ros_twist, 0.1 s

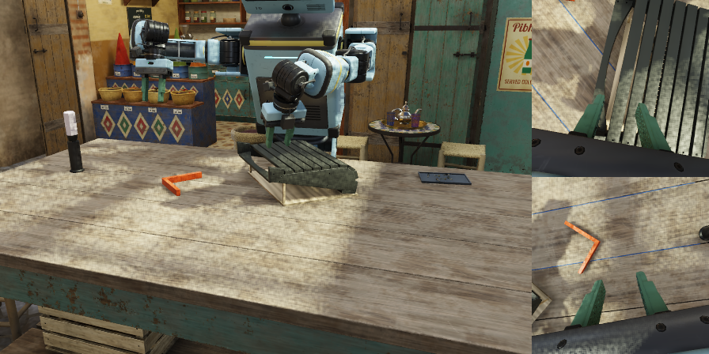R 485 -371 255, 26 0 -97, 0 -100 0, 44. L 610 77 166, -35 -24 -90, -58 82 1, 44. Base. Camera 1876 398 498, -91 -26 -32, -27 96 -1

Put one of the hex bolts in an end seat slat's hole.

right_twist: {linear: {x: 0.000, y: 0.000, z: 0.000}, angular: {x: 0.00, y: 0.00, z: 0.00}}
right_gripper: {position: 0.044}
left_twist: {linear: {x: 0.000, y: 0.000, z: 0.000}, angular: {x: 0.00, y: 0.00, z: 0.00}}
left_gripper: {position: 0.044}
cmd_vel: {linear: {x: 0.000, y: 0.000}, angular: {z: 0.00}}
